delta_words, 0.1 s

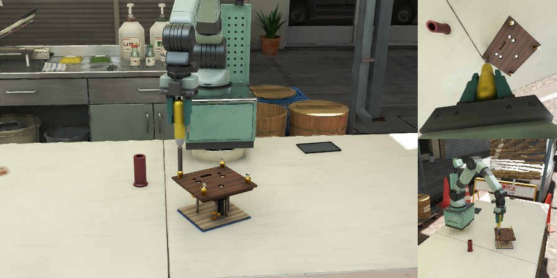R -78 427 1374, -1 100 -2, 97 0 -24, 34. Camera 707, 0 33 94, 100 -1 0

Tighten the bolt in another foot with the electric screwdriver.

R down 3 away 1 close 34
